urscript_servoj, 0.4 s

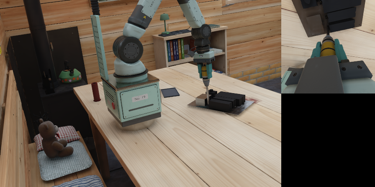R joints 3 30 2 126 -13 24 -16, 387 -55 176, 2 -7 -100, 44 -90 7, 35. Camera -417 -1296 622, 32 89 -33, 92 -37 -11
servoj([0.0492, 0.5225, 0.0321, 2.1924, -0.2204, 0.4139, -0.2809])
rq_move(159)

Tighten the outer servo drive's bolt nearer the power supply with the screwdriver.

servoj([0.0502, 0.5308, 0.0307, 2.1911, -0.2219, 0.4058, -0.2813])
rq_move(255)
